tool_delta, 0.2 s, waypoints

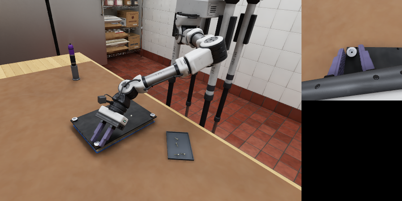R -165 483 485, -43 63 -65, -83 -1 55, 30. Base. Camera 529, 3 52 85, 100 -6 0

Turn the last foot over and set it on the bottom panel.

R500499501500500500507 B500500500
